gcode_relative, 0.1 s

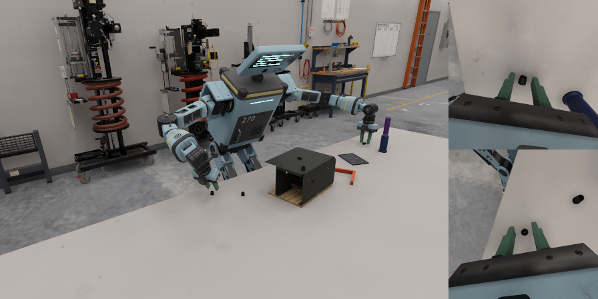R 407 -490 40, -25 44 -86, 87 49 0, 34. L 449 634 21, 0 -5 -100, 100 1 0, 34. Base. Camera 1370 -1034 624, -79 50 -35, 55 83 -4

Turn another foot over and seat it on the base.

T2 G91 G1 X-0.9 Y0.0 Z-1.5
